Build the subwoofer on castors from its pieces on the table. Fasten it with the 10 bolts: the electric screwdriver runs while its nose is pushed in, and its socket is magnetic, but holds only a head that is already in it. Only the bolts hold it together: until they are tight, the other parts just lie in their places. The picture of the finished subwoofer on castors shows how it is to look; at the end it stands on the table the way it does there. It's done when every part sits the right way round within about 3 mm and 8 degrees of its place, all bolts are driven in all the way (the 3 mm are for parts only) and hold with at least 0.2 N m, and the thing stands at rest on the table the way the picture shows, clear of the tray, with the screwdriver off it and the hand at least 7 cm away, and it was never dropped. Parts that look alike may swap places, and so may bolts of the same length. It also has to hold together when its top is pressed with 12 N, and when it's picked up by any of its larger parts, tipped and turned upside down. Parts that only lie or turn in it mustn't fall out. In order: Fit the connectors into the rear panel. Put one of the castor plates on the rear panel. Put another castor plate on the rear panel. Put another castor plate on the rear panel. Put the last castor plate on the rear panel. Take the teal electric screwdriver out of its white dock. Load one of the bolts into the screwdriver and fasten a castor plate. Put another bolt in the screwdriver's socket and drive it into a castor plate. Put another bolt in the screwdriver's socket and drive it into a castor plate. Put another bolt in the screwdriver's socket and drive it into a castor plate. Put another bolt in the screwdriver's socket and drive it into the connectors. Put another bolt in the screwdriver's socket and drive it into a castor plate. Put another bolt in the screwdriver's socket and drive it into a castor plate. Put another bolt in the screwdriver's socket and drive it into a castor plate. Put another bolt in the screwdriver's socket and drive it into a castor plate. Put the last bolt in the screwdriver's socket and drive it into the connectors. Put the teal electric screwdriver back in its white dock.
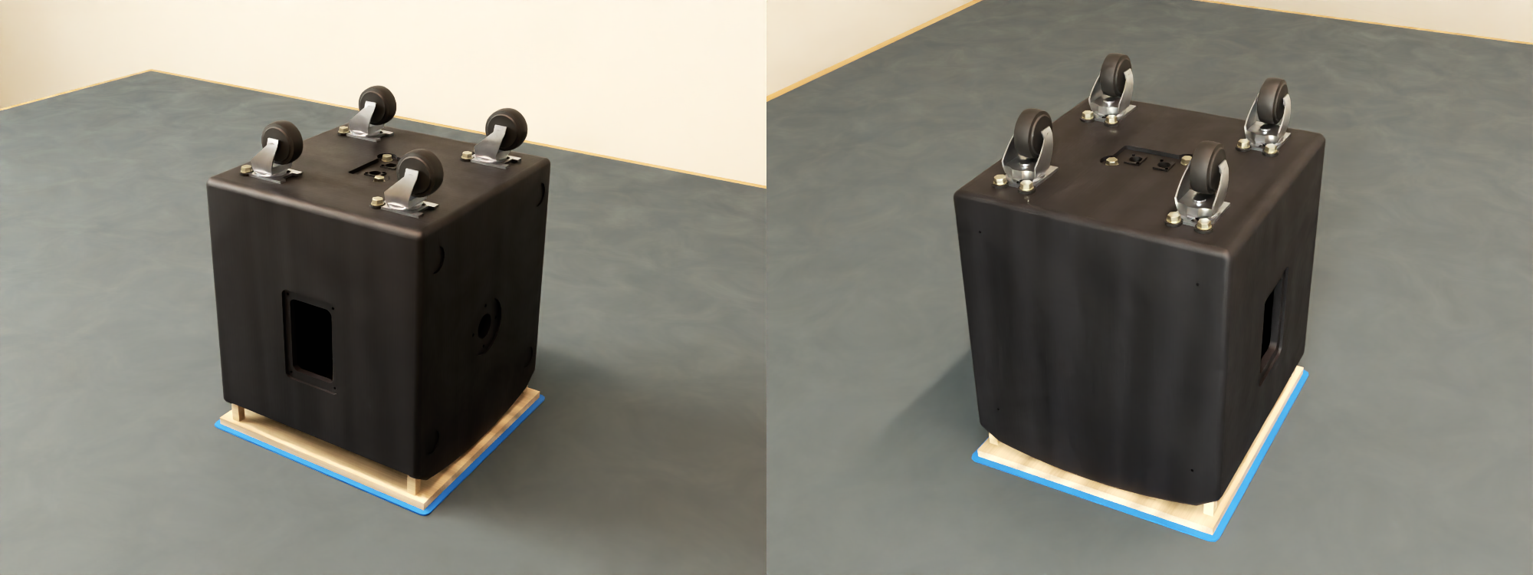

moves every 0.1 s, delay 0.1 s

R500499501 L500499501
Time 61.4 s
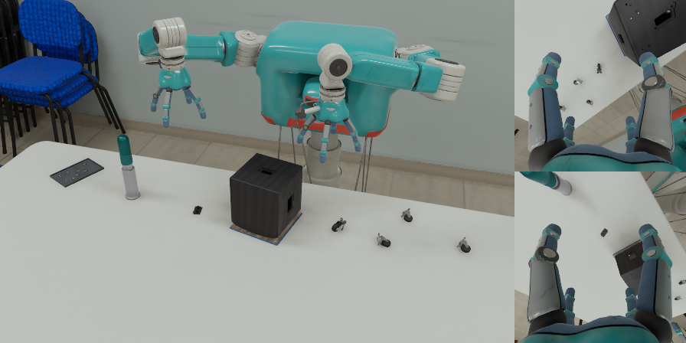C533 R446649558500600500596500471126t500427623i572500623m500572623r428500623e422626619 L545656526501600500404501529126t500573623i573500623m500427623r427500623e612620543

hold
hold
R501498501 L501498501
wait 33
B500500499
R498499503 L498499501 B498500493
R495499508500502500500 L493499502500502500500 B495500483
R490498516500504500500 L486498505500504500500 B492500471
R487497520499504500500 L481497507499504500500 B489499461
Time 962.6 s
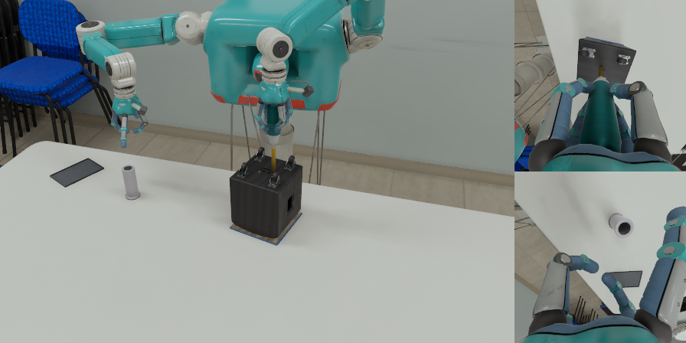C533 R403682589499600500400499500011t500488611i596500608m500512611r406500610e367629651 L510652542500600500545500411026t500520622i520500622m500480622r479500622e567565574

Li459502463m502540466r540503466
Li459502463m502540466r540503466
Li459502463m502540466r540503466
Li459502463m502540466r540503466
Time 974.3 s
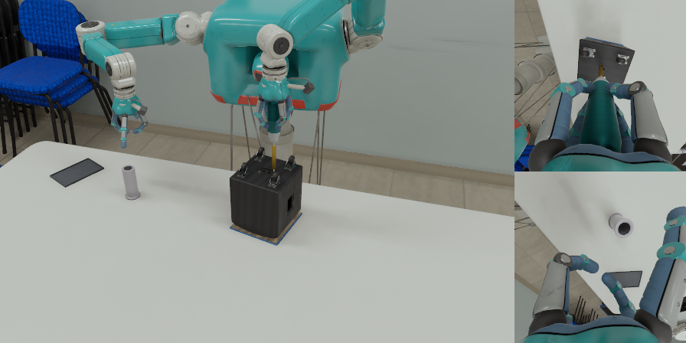C533 R403682589499600500400499500011t500488611i596500608m500512611r406500610e367629651 L511649542500600500545500411026t500520622i520500622m500480622r479500622e568564574

Li458502463m502541466r540502466
Li458502463m502541466r540502466
Li458502463m502541466r540502466
Li459502464m502541466r540502466
Li459502464m502541466r540502466
Li458502463m502541466r540502466
Li458502463m502541466r540502466
Li458502463m502541466r540502466
Li459502464m502541466r540502466
Li459502464m502541466r540502466
Li458502463m502541466r540502466
Li458502463m502541466r540502466
Li458502463m502541466r540502466
Li459502464m502541466r540502466
Li459502464m502541466r540502466
Li458502463m502541466r540502466
Li458502463m502541466r540502466
Li458502463m502541466r540502466
L501498501i459502464m502541466r540502466
L501499502i459502464m502541466r540502466
L501500502i458502463m502541466r540502466
L500501501i458502463m502541466r540502466
L500503501i458502463m502541466r540502466
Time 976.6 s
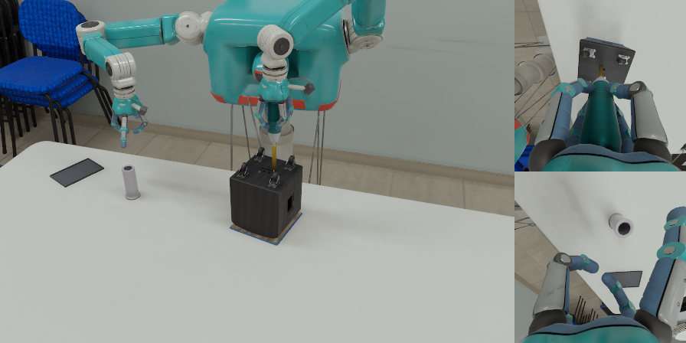C533 R403682589499600500400499500011t500488611i596500608m500512611r406500610e367629651 L511650542500600500545500411026t500520622i520500622m500480622r479500622e568565574

L500503501i459502464m502541466r540502466
L500503501i459502464m502541466r540502466
L500498501i459502464m502541466r540502466
Li459502464m502541466r540502466
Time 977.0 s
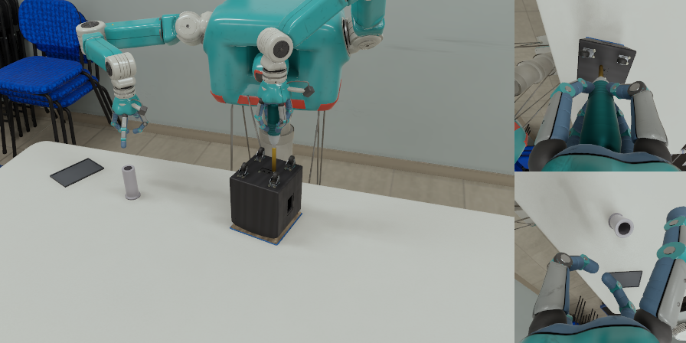C533 R403682589499600500400499500011t500488611i596500608m500512611r406500610e367629651 L511652543500600500545500411026t500520622i520500622m500480622r479500622e567565574

Li458502463m502541466r540502466
Li458502463m502541466r540502466
Li459502464m502541466r540502466
Li459502464m502541466r540502466
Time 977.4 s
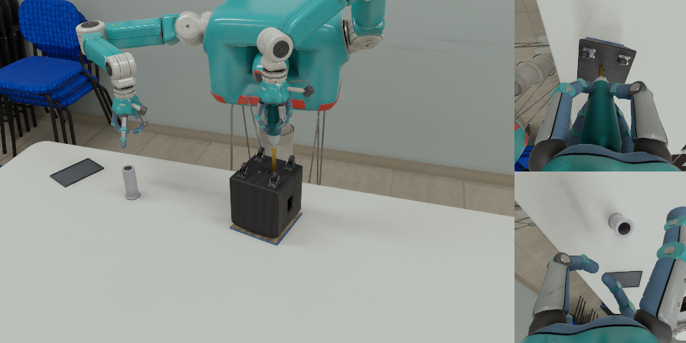C533 R403682589499600500400499500011t500488611i596500608m500512611r406500610e367629651 L511652543500600500545500411026t500520622i520500622m500480622r479500622e567565574

Li459502464m502541466r540502466
Li458502463m502541466r540502466
Li458502463m502541466r540502466
Li459502464m502541466r540502466
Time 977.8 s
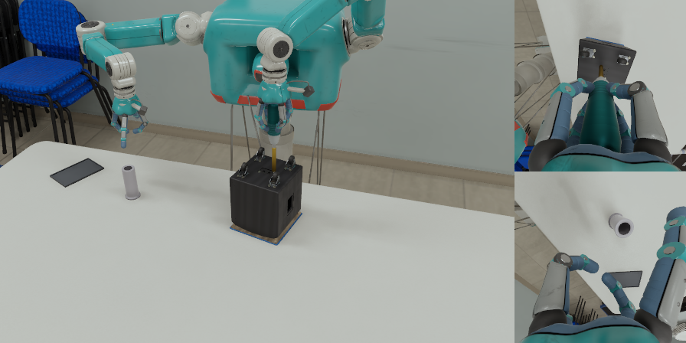C533 R403682589499600500400499500011t500488611i596500608m500512611r406500610e367629651 L511652543500600500545500411026t500520622i520500622m500480622r479500622e568565574

Li459502464m502541466r540502466
Li459502464m502541466r540502466
Li458502463m502541466r540502466
Li458502463m502541466r540502466
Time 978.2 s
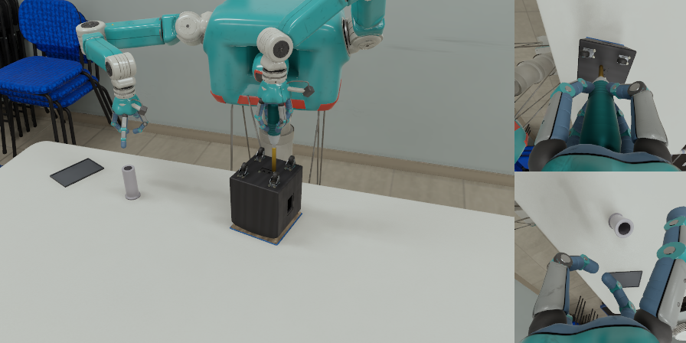C533 R403682589499600500400499500011t500488611i596500608m500512611r406500610e367629651 L511652543500600500545500411026t500520622i520500622m500480622r479500622e568565574

Li459502464m502541466r540502466
Li459502464m502541466r540502466
Li459502464m502541466r540502466
Li458502463m502541466r540502466
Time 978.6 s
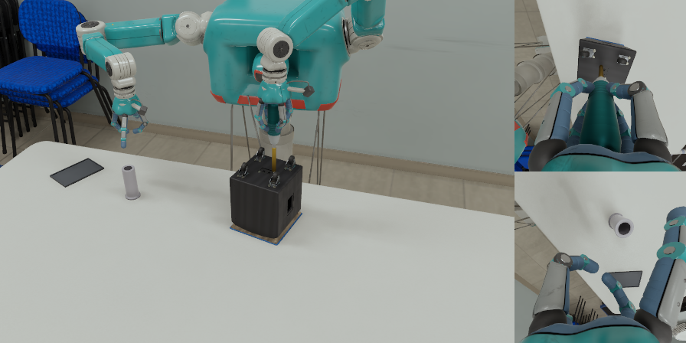C533 R403682589499600500400499500011t500488611i596500608m500512611r406500610e367629651 L511652543500600500545500411026t500520622i520500622m500480622r479500622e568565574

Li458502463m502541466r540502466
Li459502464m502541466r540502466
Li459502464m502541466r540502466
Li459502464m502541466r540502466
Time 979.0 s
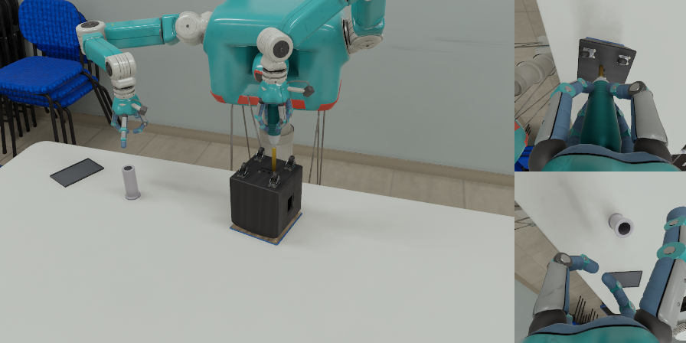C533 R403682589499600500400499500011t500488611i596500608m500512611r406500610e367629651 L511652543500600500545500411026t500520622i520500622m500480622r479500622e568565574

Li458502463m502541466r540502466
Li458502463m502541466r540502466
Li459502464m502541466r540502466
Li459502464m502541466r540502466
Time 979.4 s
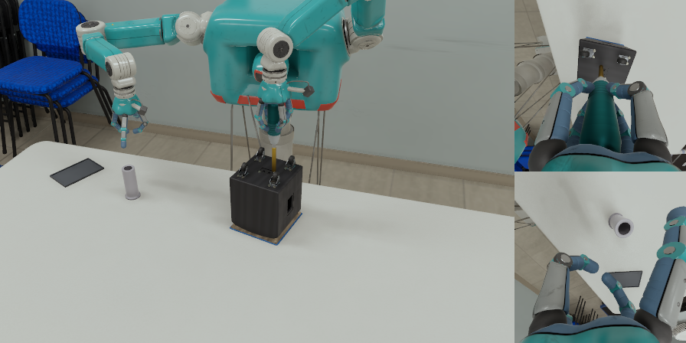C533 R403682589499600500400499500011t500488611i596500608m500512611r406500610e367629651 L511652543500600500545500411026t500520622i520500622m500480622r479500622e568565574

Li459502464m502541466r540502466
Li458502463m502541466r540502466
Li458502463m502541466r540502466
Li459502464m502541466r540502466
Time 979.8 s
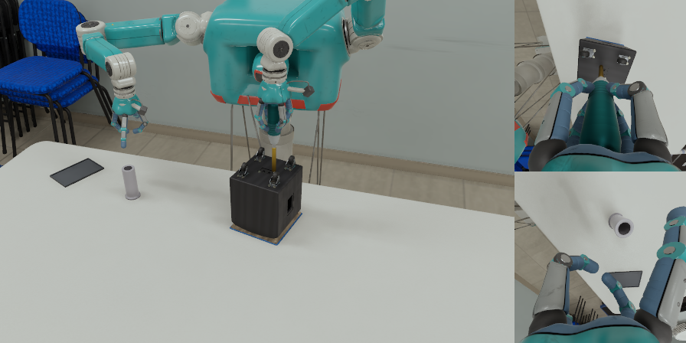C533 R403682589499600500400499500011t500488611i596500608m500512611r406500610e367629651 L511652543500600500545500411026t500520622i520500622m500480622r479500622e568565574

Li459502464m502541466r540502466
Li459502464m502541466r540502466
Li458502463m502541466r540502466
Li458502463m502541466r540502466
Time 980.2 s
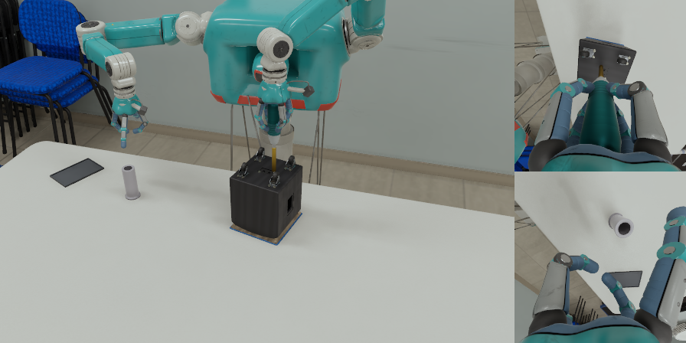C533 R403682589499600500400499500011t500488611i596500608m500512611r406500610e367629651 L511652543500600500545500411026t500520622i520500622m500480622r479500622e568565574

Li459502464m502541466r540502466
Li459502464m502541466r540502466
Li459502464m502541466r540502466
Li458502463m502541466r540502466
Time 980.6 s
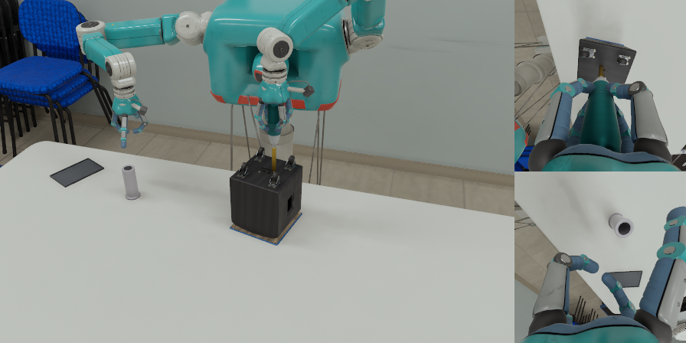C533 R403682589499600500400499500011t500488611i596500608m500512611r406500610e367629651 L511652543500600500545500411026t500520622i520500622m500480622r479500622e568565574

Li458502463m502541466r540502466
Li459502464m502541466r540502466
Li459502464m502541466r540502466
Li459502464m502541466r540502466
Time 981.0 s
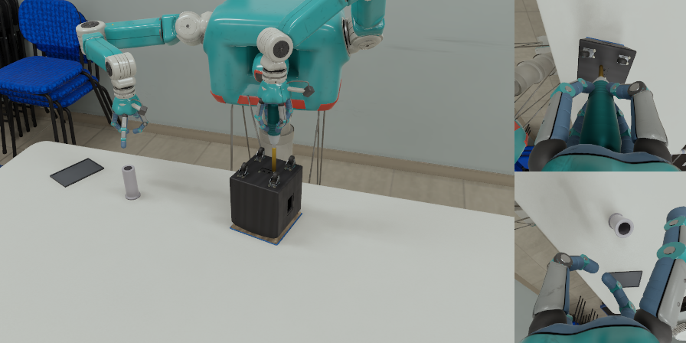C533 R403682589499600500400499500011t500488611i596500608m500512611r406500610e367629651 L511652543500600500545500411026t500520622i520500622m500480622r479500622e568565574

Li458502463m502541466r540502466
Li458502463m502541466r540502466
Li459502464m502541466r540502466
Li459502464m502541466r540502466
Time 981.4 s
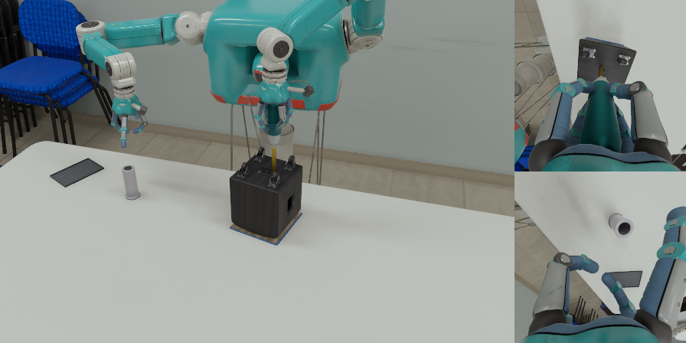C533 R403682589499600500400499500011t500488611i596500608m500512611r406500610e367629651 L511652543500600500545500411026t500520622i520500622m500480622r479500622e568565574

Li459502464m502541466r540502466
Li458502463m502541466r540502466
Li458502463m502541466r540502466
Li459502464m502541466r540502466
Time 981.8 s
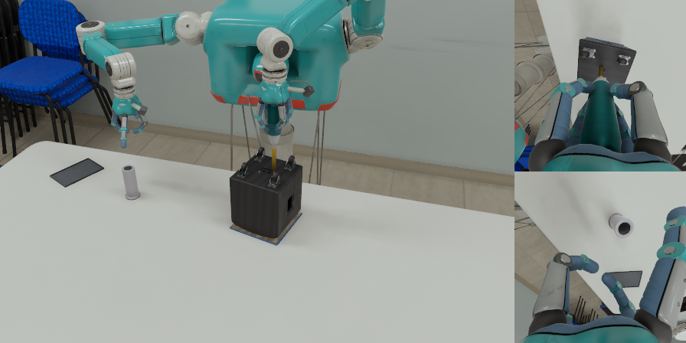C533 R403682589499600500400499500011t500488611i596500608m500512611r406500610e367629651 L511652543500600500545500411026t500520622i520500622m500480622r479500622e568565574

Li459502464m502541466r540502466
Li459502464m502541466r540502466
L500498500i458502463m502541466r540502466
Li458502463m502541466r540502466
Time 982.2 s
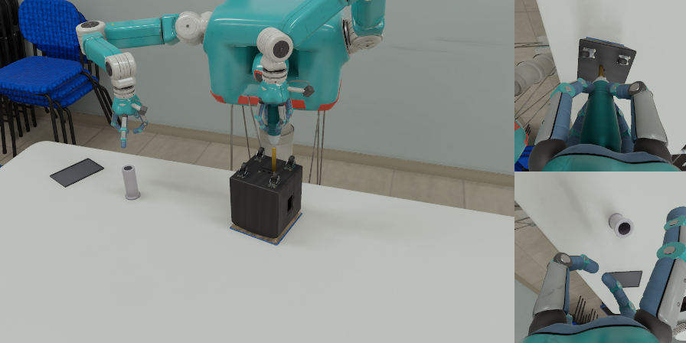C533 R403682589499600500400499500011t500488611i596500608m500512611r406500610e367629651 L511652543500600500545500411026t500520622i520500622m500480622r479500622e567565574

L500498500i459502464m502541466r540502466
Li459502464m502541466r540502466
L501499501i459502464m502541466r540502466
L501499502i458502463m502541466r540502466
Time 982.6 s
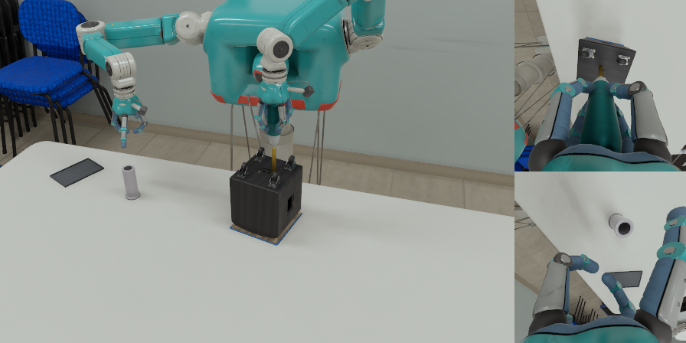C533 R403682589499600500400499500011t500488611i596500608m500512611r406500610e367629651 L511652542500600500545500411026t500520622i520500622m500480622r479500622e568565573

L501498502i458502464m502541466r540502466
L500498502i459502464m502541466r540502466
L499498501i459502464m502541466r540502467
L498498500i458502463m502541466r540502466
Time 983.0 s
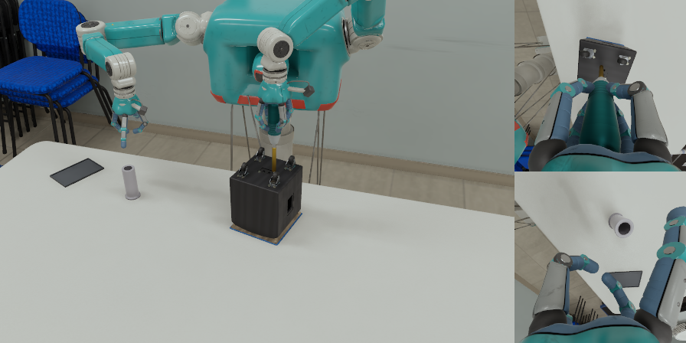C533 R403682589499600500400499500011t500488611i596500608m500512611r406500610e367629651 L511652543500600500545500411026t500520622i520500622m500480622r479500622e567565574

Li458502463m502541466r540502466
L500499500i459502464m502541466r540502466
L501498500i459502464m502541466r541502466
Li459502464m502541466r540502466
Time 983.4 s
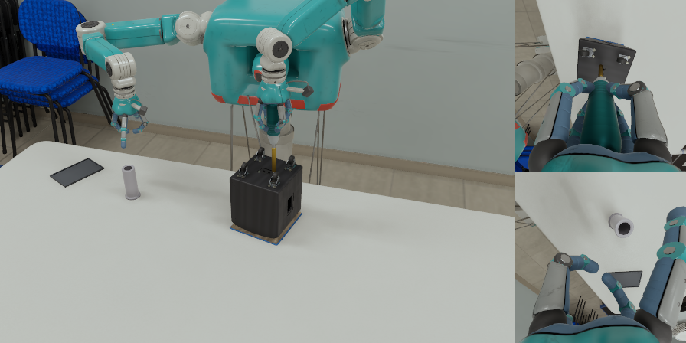C533 R403682589499600500400499500011t500488611i596500608m500512611r406500610e367629651 L510652542500600500545500411026t500520622i520500622m500480622r479500622e567565573

L501499501i458502464m502541466r540502466
Li459502464m502541466r540502466
Li459502464m502541466r540502466
Li459502464m502541466r540502466
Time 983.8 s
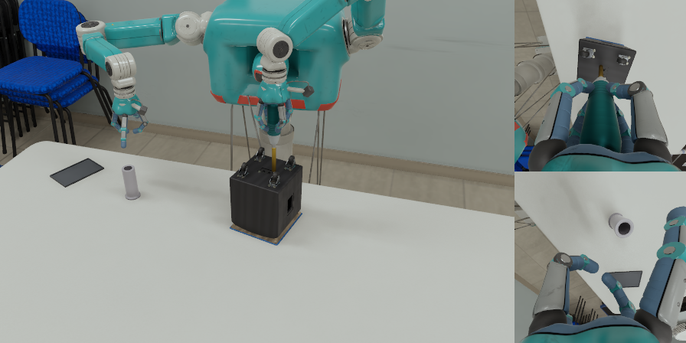C533 R403682589499600500400499500011t500488611i596500608m500512611r406500610e367629651 L511652542500600500545500411026t500520622i520500622m500480622r479500622e567565574

Li458502464m502541466r540502467
Li458502464m502541466r540502466
Li459502464m502541466r540502466e510509490
Li459502464m502541466r540502466
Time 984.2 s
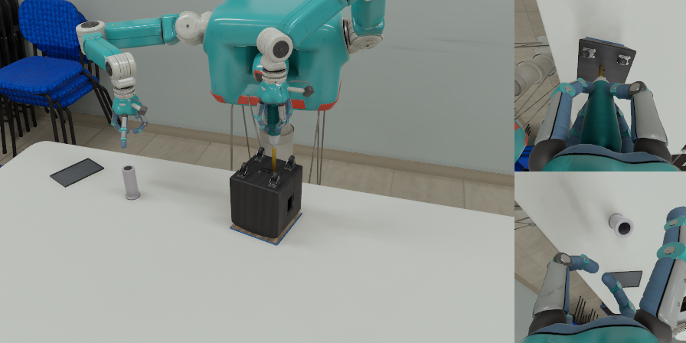C533 R403682589499600500400499500011t500488611i596500608m500512611r406500610e367629651 L511652542500600500545500411026t500520622i520500622m500480622r479500622e569567572

L501498500i459502464m502541466r540502466
Li459502464m502541466r540502466
Li458502463m502541466r540502466
Li458502463m502541466r540502466
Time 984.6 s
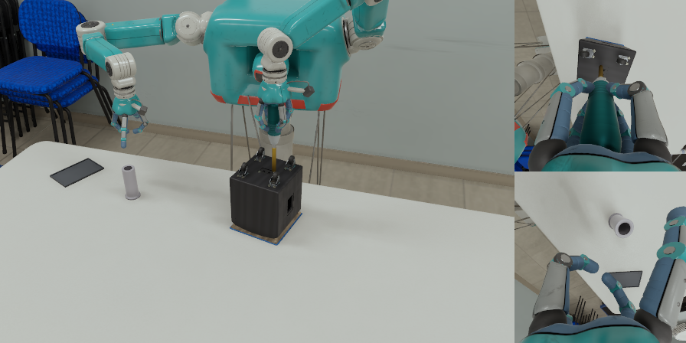C533 R403682589499600500400499500011t500488611i596500608m500512611r406500610e367629651 L511652542500600500545500411026t500520622i520500622m500480622r479500622e570567571

Li459502464m502541466r540502466
Li459502464m502541466r540502466
Li459502464m502541466r540502466
Li458502463m502541466r540502466
